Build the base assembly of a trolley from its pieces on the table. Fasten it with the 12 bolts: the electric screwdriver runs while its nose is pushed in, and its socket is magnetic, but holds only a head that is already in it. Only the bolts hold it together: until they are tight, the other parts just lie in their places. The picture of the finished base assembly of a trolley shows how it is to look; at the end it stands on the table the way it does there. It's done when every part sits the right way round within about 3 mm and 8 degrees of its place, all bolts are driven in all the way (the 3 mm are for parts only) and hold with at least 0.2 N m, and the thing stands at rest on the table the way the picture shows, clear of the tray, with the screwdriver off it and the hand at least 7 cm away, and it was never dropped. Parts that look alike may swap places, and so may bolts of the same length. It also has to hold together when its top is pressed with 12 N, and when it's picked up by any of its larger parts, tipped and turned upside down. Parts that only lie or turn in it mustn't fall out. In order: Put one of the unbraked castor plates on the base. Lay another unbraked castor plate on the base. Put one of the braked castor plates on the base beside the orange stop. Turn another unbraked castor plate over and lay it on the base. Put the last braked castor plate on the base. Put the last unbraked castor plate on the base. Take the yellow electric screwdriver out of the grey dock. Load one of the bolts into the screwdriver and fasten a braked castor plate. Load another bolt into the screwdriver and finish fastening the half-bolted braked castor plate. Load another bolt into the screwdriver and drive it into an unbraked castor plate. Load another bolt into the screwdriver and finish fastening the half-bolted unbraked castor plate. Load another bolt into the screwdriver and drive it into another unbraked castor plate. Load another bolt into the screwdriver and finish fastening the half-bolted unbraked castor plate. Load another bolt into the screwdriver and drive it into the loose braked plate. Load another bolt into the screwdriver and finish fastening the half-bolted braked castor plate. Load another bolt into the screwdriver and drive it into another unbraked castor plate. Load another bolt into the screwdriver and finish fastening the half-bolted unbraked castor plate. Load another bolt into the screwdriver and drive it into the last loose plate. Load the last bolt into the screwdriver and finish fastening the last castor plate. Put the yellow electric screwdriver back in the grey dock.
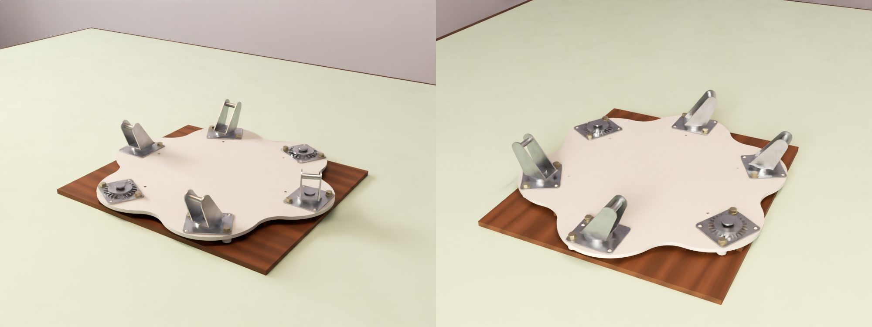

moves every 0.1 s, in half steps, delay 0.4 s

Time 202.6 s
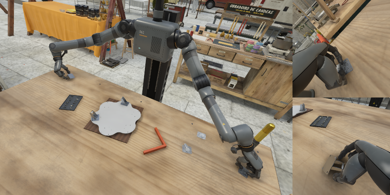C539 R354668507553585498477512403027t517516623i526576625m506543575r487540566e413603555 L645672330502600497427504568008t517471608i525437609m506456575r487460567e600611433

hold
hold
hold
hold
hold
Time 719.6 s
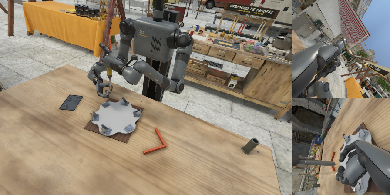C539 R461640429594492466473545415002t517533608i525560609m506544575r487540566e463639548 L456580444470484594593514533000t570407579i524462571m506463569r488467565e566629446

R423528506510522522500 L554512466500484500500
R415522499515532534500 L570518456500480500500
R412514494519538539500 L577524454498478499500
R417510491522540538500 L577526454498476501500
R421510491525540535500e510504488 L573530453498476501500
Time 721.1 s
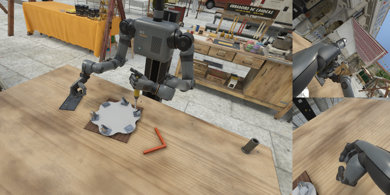C539 R408655425527571436404528491002t517533608i525560609m506544575r487540566e456638536 L492601419435484574573514567000t570407579i524462570m506463569r488467565e593635469

R464512489543540509500
R466518490540536506500
R472526489535530502500
R481530492525522501500
R490528497512512502500
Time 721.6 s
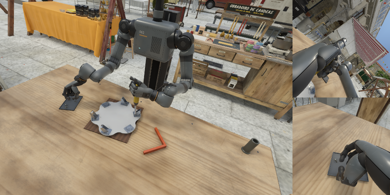C539 R396658423496593464407509534002t517533608i525560609m506544575r487540566e448631513 L492609419435484575573514567000t570407579i524462570m506463569r488467565e593636471

R498522501
R500510500
hold
hold
hold
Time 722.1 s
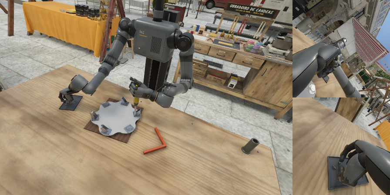C539 R390665422489599488416497554002t517533608i525560609m506544575r487540566e446624499 L492609419435484574573514567000t570407579i524462570m506463569r488467565e593636471

hold
hold
hold
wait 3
L500500500
L500504500
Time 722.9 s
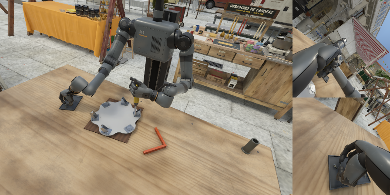C539 R390666422489599488416497554002t517533608i525560609m506544575r487540566e447624499 L492609419435484575573514567000t570407579i524462570m506463569r488467565e593636471

L500506500
L500504500
L500502500
L500502500
L500502500
L501502502
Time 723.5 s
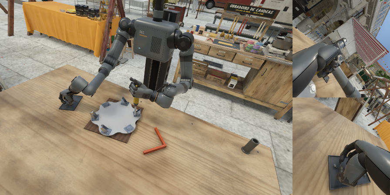C539 R390666422489599488416497554002t517533608i525560609m506544575r487540566e447624499 L492610419435484575573514567000t570407579i524462570m506463569r488467565e592636471

L501502502
L500502500
hold
hold
hold
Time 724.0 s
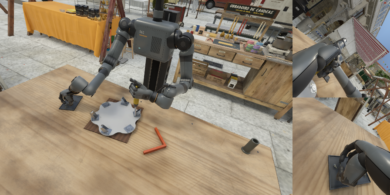C539 R390666422489599488416497554002t517533608i525560609m506544575r487540566e447624499 L492611419435484575573514567000t570407579i524462570m506463569r488467565e592636471

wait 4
L499502502
L499506502
L500508500
L500508500
L500510500
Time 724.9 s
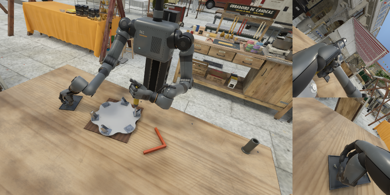C539 R390666422489599488416497554002t517533608i525560609m506544575r487540566e447624499 L492612419435484575573514567000t570407579i524462570m506463569r488467565e592636471

L500512500
hold
hold
R500500500
hold
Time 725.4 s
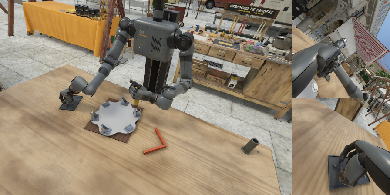C539 R390666422489599488416497554002t517533608i525560609m506544575r487540566e447624499 L492614419435485575573514567000t570407579i524462570m506463569r488467565e592636472

hold
hold
hold
L502508499
L502510499
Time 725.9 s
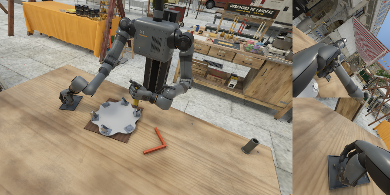C539 R390666422489599488416497554002t517533608i525560609m506544575r487540566e447624499 L492614419435485575573514566000t570407579i524462570m506463569r488467565e592636472

hold
hold
L501510498
hold
hold
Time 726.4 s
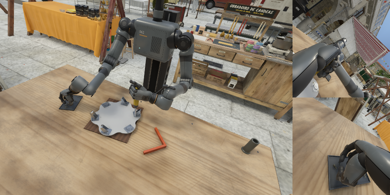C539 R390666422489599488416497554002t517533608i525560609m506544575r487540566e447624499 L492614419435485575573514566000t570407579i524462570m506463569r488467565e592636472

hold
L501510496
hold
hold
L501510498
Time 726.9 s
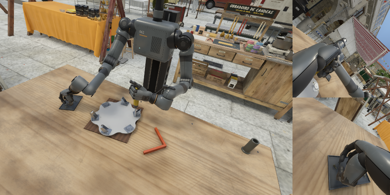C539 R390666422489599488416497554002t517533608i525560609m506544575r487540566e447624499 L492614419435485575573515566000t570407579i524462570m506463569r488467565e592636472

hold
hold
hold
R499504498
R499506496501502498500 L501510496
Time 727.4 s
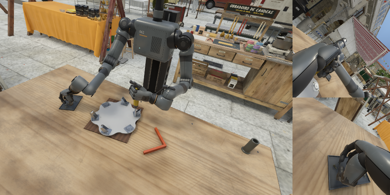C539 R390666422489599488416497554002t517533608i525560609m506544575r487540566e447624499 L492615419435485575573515566000t570407579i524462570m506463569r488467565e592636472

R500508494501504498500
R498510493
R497512495502502501500
R499512496
R499510496500502500500 L501510498
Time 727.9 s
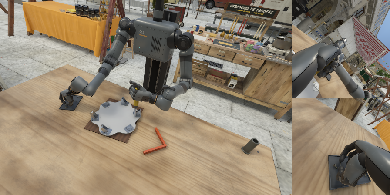C539 R390667421490599488417498555002t517533608i525560609m506544575r487540566e447624498 L492615419435485575573515566000t570407579i524462570m506463569r488467565e592636472

R501508498
R500508500
R500510500
R500508500
R500506500
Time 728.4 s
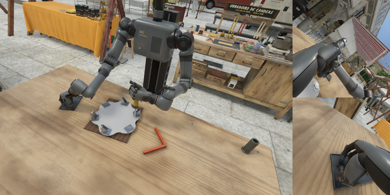C539 R390669421489599489418497557002t517533608i525560609m506544575r487540566e447623496 L492615419435486574573515567000t570407579i524462571m506463570r487467566e592637472

R499506498
R499506498
R501504498
R500506500
R500506500
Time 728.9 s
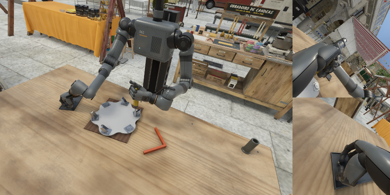C539 R390671421489599489418497557002t517533608i525560609m506544575r487540566e447623497 L492615419435486575573515566000t570407579i524462571m506463569r487467565e592636472

R501500498
hold
hold
R498502499
hold
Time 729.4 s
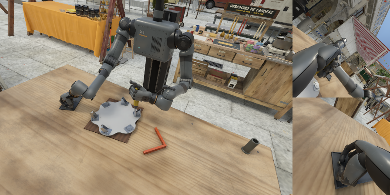C539 R390672421489599489418497557002t517533607i525560609m506544575r487540566e447623496 L492615419435486575573515566000t570407579i524462571m506463569r487467565e592636472

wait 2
L501510496
Rt500503499i500497499m500500499r500500499
Ri500496498m500500497r500500497
Rt501503499
R501502498t500502500m500500497r500500497
Rt500502500i500499500m500500497r500500497
Rm500500497r500500497
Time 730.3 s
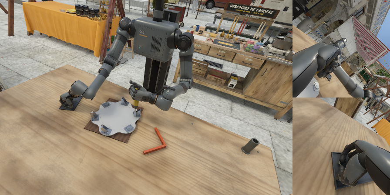C539 R390672421489599489418497557001t517534607i525558609m506544574r487540566e447623496 L492615419435486575573515566000t570407579i524462571m506463569r487467565e592636472

Ri500499500m500500497
R501504498t500502500i500499500m500500497r500501498
Ri500499500
R498504499i500499500
R498504499t500501500i500498500m500500499r500501499
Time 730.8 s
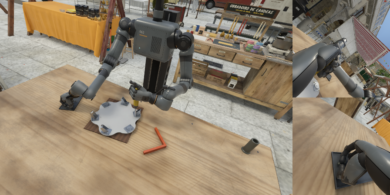C539 R390672421489599489418497557000t517537607i525556607m506544569r487540561e447623496 L492615419435486575573515566000t570407579i524462571m506463569r487467565e592636472

hold
Rt500501500
hold
Rt500502500
hold
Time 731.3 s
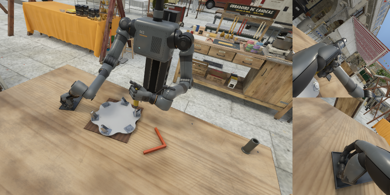C539 R390672421489599489418497557000t518539606i525554608m506544566r487542559e447623496 L492615419435486575573515566000t570407579i524462571m506463569r487467565e592636472

Ri500498499
hold
Re528506490
R498500499t501503499i500496498
R502496499t501505498i500494497
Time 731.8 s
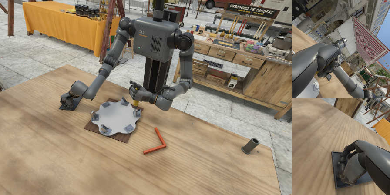C539 R390672421489599489418497557000t518540606i525554608m506544566r487542559e448623496 L492615419435486575573515566000t570407579i524462571m506463569r487467565e592636472

R499490498m500501498r500500499
R499486498t501505498i500494496r500501498
R501488498t501504499i500495497
R501494498t501502500i500497499m500500501r500500501
Rm500499503r500499502
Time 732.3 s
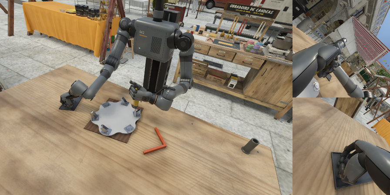C539 R390672421489599489418497557000t517540606i525553608m506544566r487542559e451624495 L492615419435486575573515566000t570407579i524462571m506463569r487467565e592637472

Ri500497498r500499503
Ri500496498m500499503r500499502
Rt501503499
hold
Rr500500501
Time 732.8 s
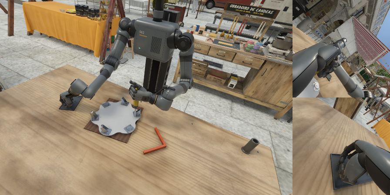C539 R390669421489599489418497557000t517540607i524553609m506544566r487542559e451624495 L492615419435486575573515566000t570407579i524462571m506463569r487467565e592637472

hold
Ri500496497
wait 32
R500490500t501502500 L501506498
R502470501498498501500 L501498498
R510460503489490501500 L501486498
R521458506477476499500e499536566 L502474499
R528464513467468498500e483540597 L502452501
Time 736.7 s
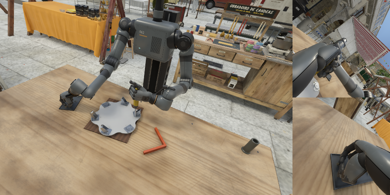C539 R390669421489599489418497557000t517540607i524553609m506544568r487541561e451624495 L492615419435486575573515566000t570407579i524462571m506463569r487467565e592637472

R535476515461464497500e486538607 L501434502
R538486514460460494500 L488426511498504499500
R536490511461460490500 L471424520498508499500
R533492510462460486500 L451434531500514500500
R533494510461460484500 L435448541500520500500
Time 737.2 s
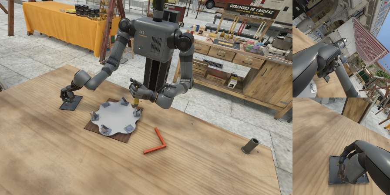C539 R394660421492596472410505543000t517540607i524553609m506544568r487541561e450630508 L492609419435484575573514567000t570407579i524462570m506463569r488467565e593636471

R534496512462462482500e508504578 L427460549498522499500
R536496511464462481500 L424466550498522499500m500498494
R543494511465460477500 L424468550498522499500
R546494512466460475500 L427470549498522499500
R551494511468460474500 L435474543499520498500
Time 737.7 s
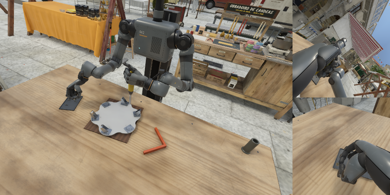C539 R405656423518579441403523501000t517540607i524553609m506544568r487541561e453637533 L482591426444484581580514558000t570407579i524462570m506463569r488467565e588634461

R555492511471460470500 L445478537499516498500
R562490510474460467500 L458484527498512499500
R566490510477462466500 L474488517500508500500
R572492510479462464500 L487492509
R579490507482460463500i500496497 L497496503498500499500
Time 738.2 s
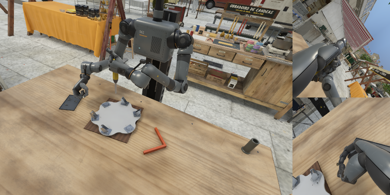C539 R419653426556550434417536457000t517540607i524553609m506544568r487541561e451635550 L463583439463484592591514539000t570407579i524462570m506463569r488467565e572631449

R577486507483462466500
R572486505487468469500
R560486502491476476500
R549486498495482484500
R541484496497488489500
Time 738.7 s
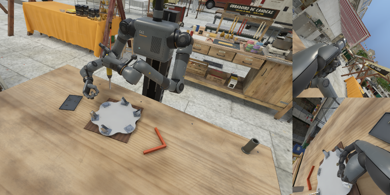C539 R442649429589510456457545422000t517540607i524553609m506544568r487541561e446633553 L456580444470484594593514533000t570407579i524462570m506463569r488467565e566629446

R538480493500494494500
R533480493501496498500
R527482494
R518488495
hold
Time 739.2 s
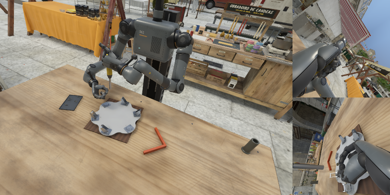C539 R456644430596491473479545413000t517540607i524553609m506544568r487541561e449635549 L456580444469484594593514533000t570407579i524462570m506463569r488467565e566629446

hold
hold
hold
hold
hold
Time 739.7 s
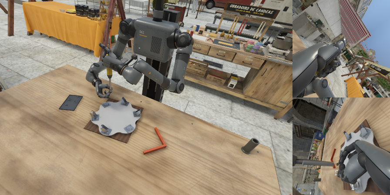C539 R461641428596491474480545413000t517540607i524553609m506544568r487541561e449635549 L456580444469484594593514533000t570407579i524462570m506463569r488467565e566629446

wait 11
R500498500500504500500
R501498502498512499500
R503498503498520499500
R503496505498528499500 L502498501
R503496505498530499500
R503496503501530498500
R503494503500530500500
R503494503500528500500
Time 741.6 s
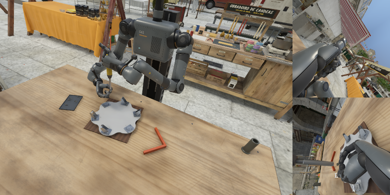C539 R461640428593491466473545415000t517540607i524553609m506544568r487541561e452635552 L456580444469484594593514533000t570407579i524462570m506463569r488467565e566629446

R504494501500524500500
R504496501500518500500
R502496501498514499500
hold
hold
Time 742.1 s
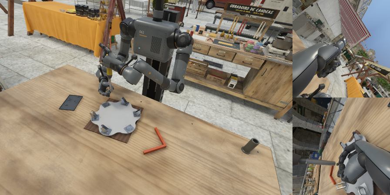C539 R461639428580490441450545425000t517540607i524553609m506544568r487541561e465636561 L456580444469484594593514533000t570407579i524462570m506463569r488467565e566629446

hold
hold
hold
hold
hold
hold
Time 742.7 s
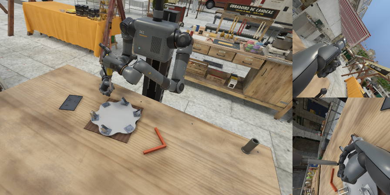C539 R461638428574490433443544431000t517540607i524553609m506544568r487541561e473636562 L456580444469484594593514533000t570407579i524462570m506463569r488467565e566629446

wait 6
R498498499502500501500
R498496499
R498494499
R500496500
R502496501
R501496502
hold
R499498504
R499500504
